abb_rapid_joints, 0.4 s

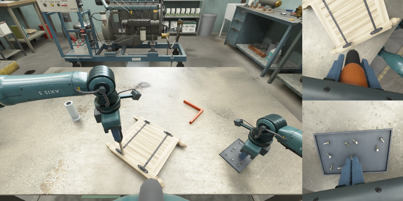R joints 22 60 -37 95 -119 81 -20, 408 -395 18, 1 1 -100, 68 -74 0, 2. L joints 88 38 -92 113 -93 87 0, 404 119 191, 0 -1 -100, -97 -26 0, 37. Torso joints 412. Base. Head 0 41. Camera 114 0 588, 75 0 -66, 0 -100 0
T_ROB_R: MoveAbsJ [21.9,60.1,-37.2,95.2,-118.8,81.3,-20.2], vmax, fine, tool0;
T_ROB_R: g_MoveTo 1.8;
T_ROB_L: MoveAbsJ [87.6,38.2,-92.3,112.9,-93.4,86.7,-0.2], vmax, fine, tool0;
T_ROB_L: g_MoveTo 37.1;
Set_torso [411.5];
Set_base [0.0,0.0,0.0];
Set_head [0.0,41.0];

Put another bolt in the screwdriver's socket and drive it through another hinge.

T_ROB_R: MoveAbsJ [23.5,61.3,-33.4,101.0,-114.3,86.8,-19.9], vmax, fine, tool0;
T_ROB_R: g_MoveTo 0.0;
T_ROB_L: MoveAbsJ [86.5,38.0,-93.0,112.4,-94.7,85.7,-0.4], vmax, fine, tool0;
T_ROB_L: g_MoveTo 27.3;
Set_torso [412.3];
